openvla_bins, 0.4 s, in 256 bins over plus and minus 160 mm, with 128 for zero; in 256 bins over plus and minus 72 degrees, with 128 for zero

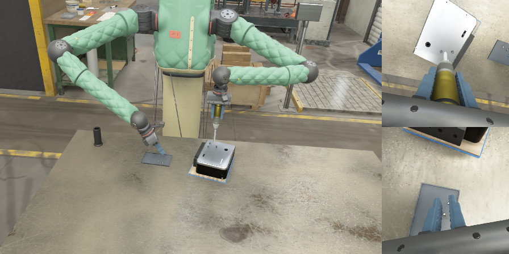R -145 124 1680, 50 75 43, 25 35 -90, 14. L 127 -54 1613, -6 86 51, -100 -8 1, 34. Base. Camera 1041, 5 -86 -51

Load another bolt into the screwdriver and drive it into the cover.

111 144 131 125 92 157 32 191 134 138 128 128 128 0 128 128 128
